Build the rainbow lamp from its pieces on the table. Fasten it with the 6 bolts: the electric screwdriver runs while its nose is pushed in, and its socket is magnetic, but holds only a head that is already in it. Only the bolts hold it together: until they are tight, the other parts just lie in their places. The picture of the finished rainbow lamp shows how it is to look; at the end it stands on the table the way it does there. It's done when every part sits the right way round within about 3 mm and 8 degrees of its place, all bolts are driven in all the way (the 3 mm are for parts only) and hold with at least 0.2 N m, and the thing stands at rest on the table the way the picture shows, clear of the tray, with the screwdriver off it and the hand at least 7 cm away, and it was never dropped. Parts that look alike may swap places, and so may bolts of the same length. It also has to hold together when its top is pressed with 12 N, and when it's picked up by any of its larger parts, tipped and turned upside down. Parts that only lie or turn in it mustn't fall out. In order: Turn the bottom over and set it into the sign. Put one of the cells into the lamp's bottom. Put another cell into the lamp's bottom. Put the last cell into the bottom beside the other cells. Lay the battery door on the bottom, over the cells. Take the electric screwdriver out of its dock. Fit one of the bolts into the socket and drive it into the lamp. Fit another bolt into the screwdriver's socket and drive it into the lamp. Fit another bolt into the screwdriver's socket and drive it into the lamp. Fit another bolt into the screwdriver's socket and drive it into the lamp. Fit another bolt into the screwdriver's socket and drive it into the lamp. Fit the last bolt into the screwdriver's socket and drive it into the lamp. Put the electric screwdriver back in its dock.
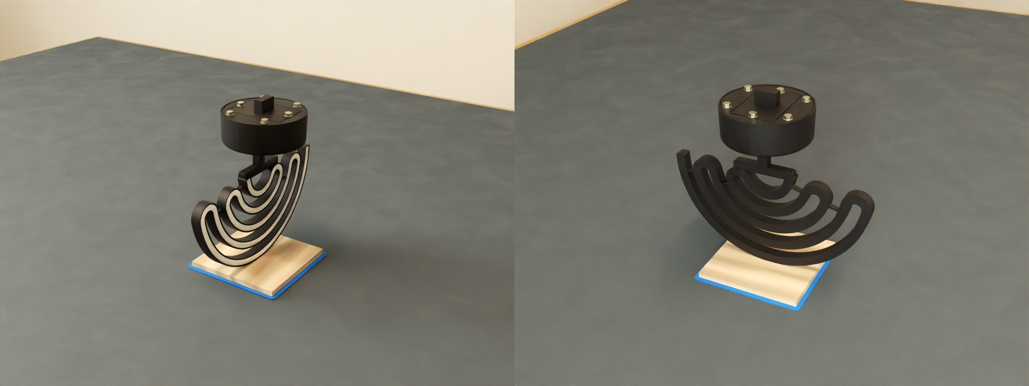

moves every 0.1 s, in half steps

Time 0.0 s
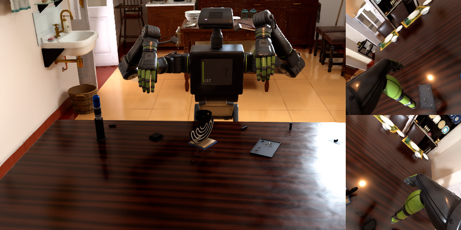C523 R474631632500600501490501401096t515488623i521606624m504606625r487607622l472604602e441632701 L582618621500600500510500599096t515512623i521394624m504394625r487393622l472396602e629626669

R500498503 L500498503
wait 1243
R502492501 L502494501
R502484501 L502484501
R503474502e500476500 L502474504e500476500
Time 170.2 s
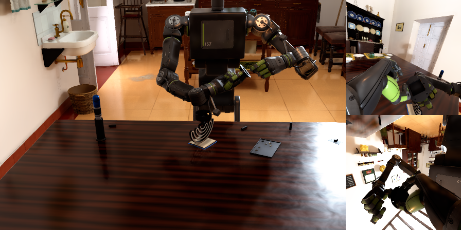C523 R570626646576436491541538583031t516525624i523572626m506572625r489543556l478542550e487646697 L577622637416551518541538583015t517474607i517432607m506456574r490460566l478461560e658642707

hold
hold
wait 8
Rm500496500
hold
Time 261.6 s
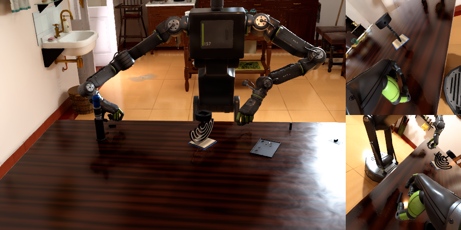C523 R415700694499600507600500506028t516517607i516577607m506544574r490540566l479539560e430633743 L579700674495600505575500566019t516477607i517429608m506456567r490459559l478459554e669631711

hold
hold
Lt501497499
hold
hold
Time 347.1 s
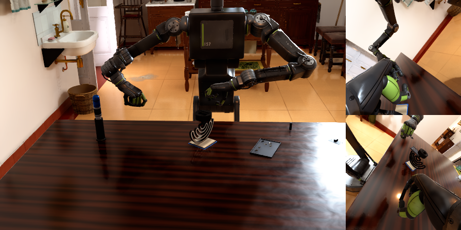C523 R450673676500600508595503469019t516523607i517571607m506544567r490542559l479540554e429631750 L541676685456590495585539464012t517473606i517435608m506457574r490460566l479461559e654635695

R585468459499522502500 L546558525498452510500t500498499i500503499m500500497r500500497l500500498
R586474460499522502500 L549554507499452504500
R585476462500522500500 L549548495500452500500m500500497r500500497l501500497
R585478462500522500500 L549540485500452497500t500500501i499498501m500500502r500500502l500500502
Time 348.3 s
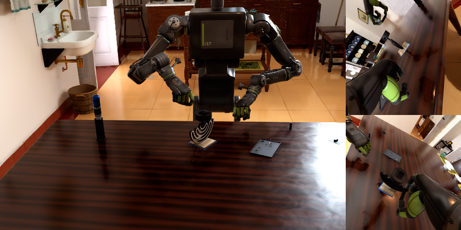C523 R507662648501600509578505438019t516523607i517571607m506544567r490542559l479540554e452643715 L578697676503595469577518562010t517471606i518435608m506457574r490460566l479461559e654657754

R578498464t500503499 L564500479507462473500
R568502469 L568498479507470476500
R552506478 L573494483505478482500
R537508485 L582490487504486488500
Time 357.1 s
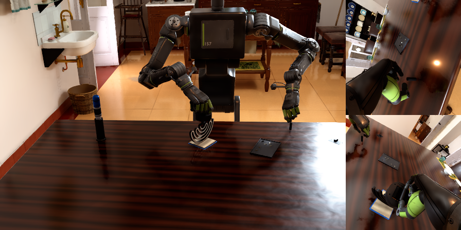C523 R525670639506600505578498438019t516523607i517571607m506544567r490542559l479540554e463648709 L636695667530593478559501581010t517471606i518435608m506457574r490460566l479461559e676630758

Rt500497500i500502500
Rt500497500i500503500
hold
Rt500498500m500500503r500499503l500499502
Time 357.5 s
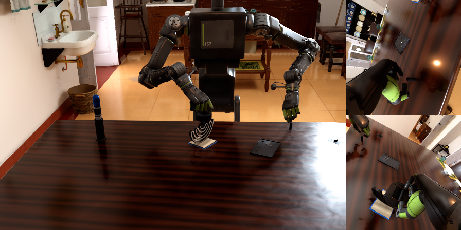C523 R525670639506600505578498438023t516520607i517574607m506544567r490542559l479540554e463648709 L636695667530593478559501581010t517471606i518435608m506457574r490460566l479461559e676630758

Rm500500505r500499505l500499504
Rm500500506r500499505l500499504
Rr500499504l500500503
Rm500500503l500500502
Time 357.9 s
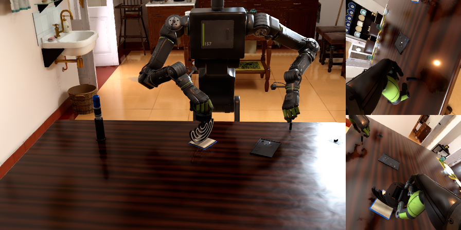C523 R525670639506600505578498438024t516519607i517574607m506544573r490540565l479539558e463648709 L636695667530593478559501581010t517471606i518435608m506457574r490460566l479461559e676630758

R498496503r500500502
R498492503
R497482500
R497474500
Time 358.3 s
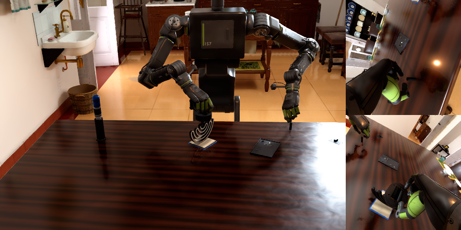C523 R525667639506600505578498438024t516519607i517574607m506544574r490540566l479539559e463647708 L636695667530593478559501581010t517471606i518435608m506457574r490460566l479461559e676630758

R498476503
R498480503
R499486502
hold
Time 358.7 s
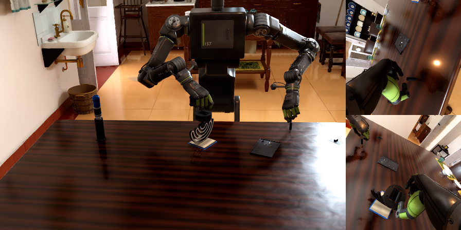C523 R525664639506600505578498438024t516519607i517574607m506544574r490541566l479539559e463646707 L636695667530593478559501581010t517471606i518435608m506457574r490460566l479461559e676630758

hold
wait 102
L499498502
L497506500
L496514499501500498500
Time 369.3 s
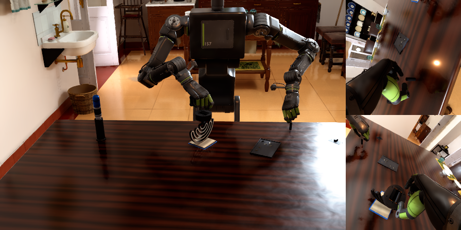C523 R525664639506600505578498438024t516519607i517574607m506544574r490540566l479539559e463646707 L635696667530593478559500581010t517471606i518435608m506457574r490460566l479461559e676630758

L496518499
L497518500
L499516502
L499512502
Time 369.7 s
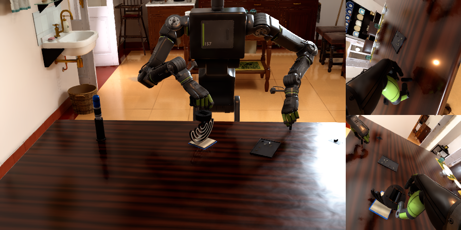C523 R525664639506600505578498438024t516519607i517574607m506544574r490540566l479539559e463646707 L635701667530593478559500581010t517471606i518435608m506457574r490460566l479461559e674633758

L499508502
hold
L499500502
Lt500498500i500502500
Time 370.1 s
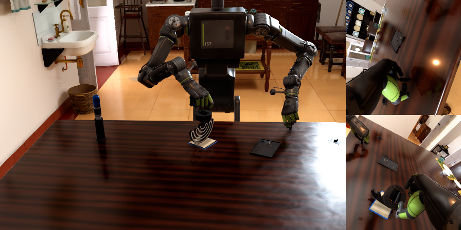C523 R525664639506600505578498438024t516519607i517574607m506544574r490540566l479539559e463646707 L635702667530593478559500581010t517471606i518435608m506457574r490460566l479461559e674634758

hold
Lt500497499i500503499m500500497r500500498l500499498
Lt500497499r500500497l500500497
Li500502499m500500497
Lm500500497r500500497l500500498
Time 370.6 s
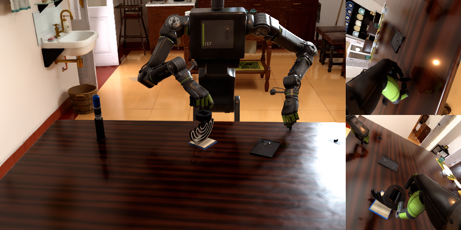C523 R525664639506600505578498438024t516519607i517574607m506544574r490540566l479539559e463646707 L635702667530593478559500581005t517467605i518438607m507457571r490460563l479461556e674634758

Lt500499500i500502500m500500497r500500497l500499498
Lt500499500m500500497
Lm500500497r500499498l500499498
Lt500498500i500502500m500499498
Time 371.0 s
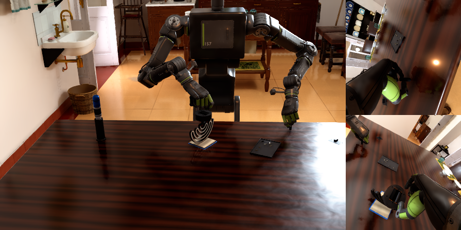C523 R525664639506600505578498438024t516519607i517574607m506544574r490540566l479539559e463646707 L635702667530593478559500581003t517466605i518440607m507457567r490459560l479460554e674634758

hold
Lr500499499
Lt500498500i500502500
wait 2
Lt500498499i500502499
Lt501498499
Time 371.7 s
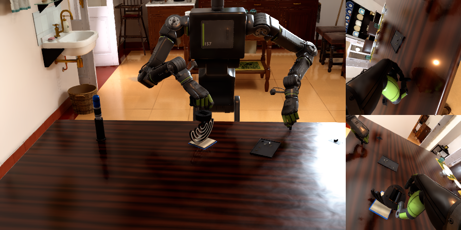C523 R525664639506600505578498438024t516519607i517574607m506544574r490540566l479539559e463646707 L635702667530593478559500581001t517464606i518441607m507456567r490458559l479460554e674634758

L500496500504500505500
L503496500510500514500
L504498498514500522500
L505498496517500524500
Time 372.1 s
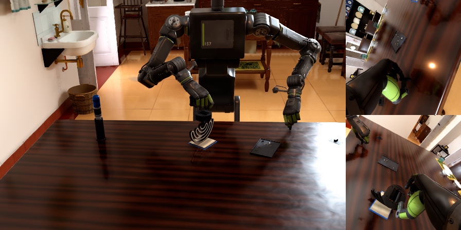C523 R525664639506600505578498438024t516519607i517574607m506544574r490540566l479539559e463646707 L636702667521597485559500581000t518464606i518442607m507456567r490458559l479460554e678628753

L505496496521502526500
L505498496519502528500
L508498496519500528500
L509498497521498526500e508472464
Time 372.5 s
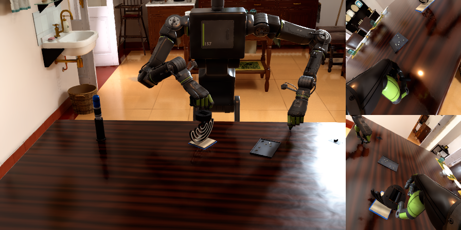C523 R525664639506600505578499438024t516519607i517574607m506544574r490540566l479539559e463646707 L636702666501600500560500580000t518464605i518442607m507456567r490458559l479460554e684614740

L511498495519498525500
L506500499519498528500e488540506
L504500498518500527500
L502502497514500522500
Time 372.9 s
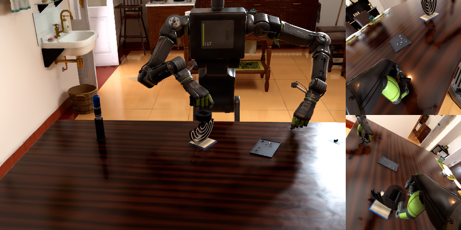C523 R525664639506600505578498438024t516519607i517574607m506544574r490540566l479539559e463646707 L638703665481597514559500581000t518464605i518442607m507456567r490458559l479460554e682620739

L505504493508500513500
L506508495504500505500
L508510496
L507512497
